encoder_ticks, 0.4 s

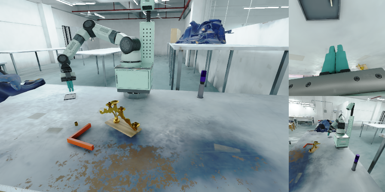R joints 110 67 44 101 -23 42 -104, 180 -431 83, 38 34 -86, -67 74 0, 6. Camera 1032 231 401, -92 -14 -36, -15 99 0
3302,2811,2554,3195,1785,2531,863,6

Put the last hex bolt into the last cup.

3383,2912,2578,3062,1807,2653,762,8
